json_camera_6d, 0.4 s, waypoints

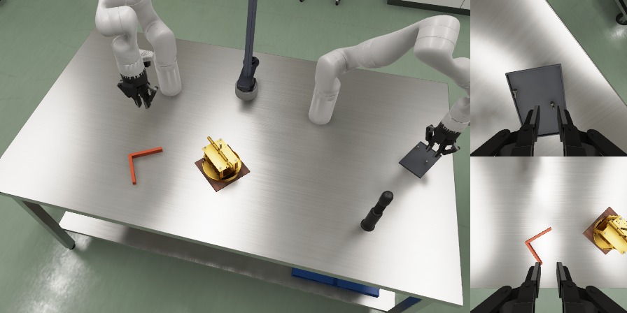R -305 -182 1249, 1 55 83, 97 20 -15, 22. L 738 -26 1409, -3 59 81, 54 69 -48, 25. Camera 1235, -1 -56 -83
{"right": {"position": [-0.305, -0.182, 1.249], "rotation": [0.254, -0.807, 0.534, 0.967, 0.205, -0.151], "gripper": 0.022}, "left": {"position": [0.738, -0.026, 1.409], "rotation": [0.838, -0.427, 0.339, 0.545, 0.687, -0.481], "gripper": 0.025}}

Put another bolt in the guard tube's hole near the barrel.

{"right": {"position": [-0.305, -0.182, 1.249], "rotation": [0.254, -0.807, 0.533, 0.967, 0.205, -0.151], "gripper": 0.022}, "left": {"position": [0.742, -0.024, 1.408], "rotation": [0.641, -0.600, 0.478, 0.767, 0.531, -0.362], "gripper": 0.025}}
